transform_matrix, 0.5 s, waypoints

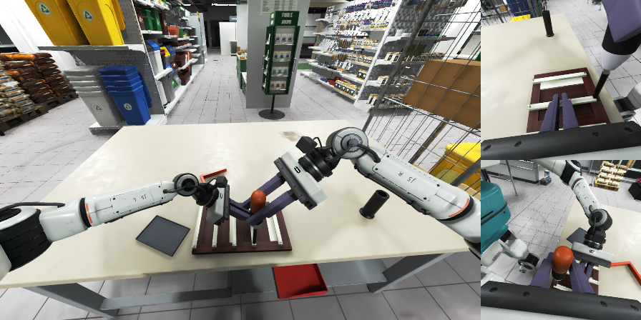R 387 -48 194, -13 75 -65, 99 17 -1, 36. L 470 -68 38, -3 -74 -67, -100 3 0, 8. Base. Head -4 38. Camera 156 -6 538, 79 -6 -61, -7 -100 0
right matrix: -0.106 0.985 -0.134 0.387 0.641 0.171 0.748 -0.048 0.760 -0.007 -0.650 0.194; gripper: 0.036
left matrix: -0.020 -0.999 -0.027 0.470 -0.667 0.033 -0.744 -0.068 0.745 0.004 -0.667 0.038; gripper: 0.008
base: 0.000 0.000 0.000
head: -0.071 0.662

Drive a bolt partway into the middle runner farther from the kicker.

right matrix: -0.106 0.985 -0.134 0.386 0.641 0.171 0.749 -0.050 0.761 -0.007 -0.649 0.195; gripper: 0.026
left matrix: -0.020 -0.999 -0.027 0.470 -0.668 0.034 -0.743 -0.068 0.744 0.004 -0.669 0.037; gripper: 0.009
